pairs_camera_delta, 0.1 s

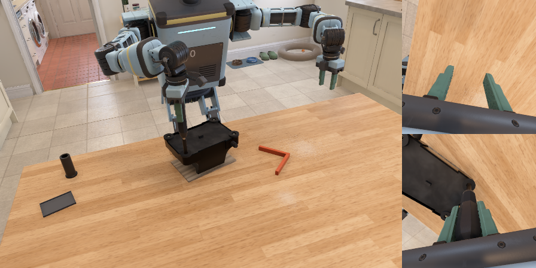R -66 -61 1052, 7 84 54, -17 55 -82, 28. L 557 -219 1396, 8 84 53, 46 44 -77, 51. Base. Camera 1550, -7 -84 -53

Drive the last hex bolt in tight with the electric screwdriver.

R: position x=+0 y=+4 z=+3 rotation rx=-0.2 ry=+0.2 rz=+0.0 grip=-28 | L: position x=+0 y=+1 z=+0 rotation rx=-0.3 ry=+0.0 rz=-0.1 | base forward=+0 left=+0 turn_left=+0.0
